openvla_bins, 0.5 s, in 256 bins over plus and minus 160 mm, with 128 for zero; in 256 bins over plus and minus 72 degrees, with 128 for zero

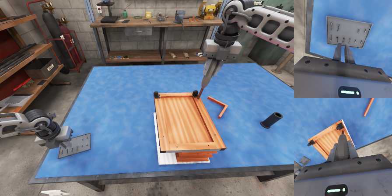R 266 -108 491, 0 70 71, 98 15 -15, 29. L -377 224 547, 0 71 71, 98 -16 16, 12. Base. Head 0 45. Camera 1366, 0 -71 -71

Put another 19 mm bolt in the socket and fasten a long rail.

128 129 129 128 128 128 0 128 128 128 128 128 128 27 128 128 128 128 128
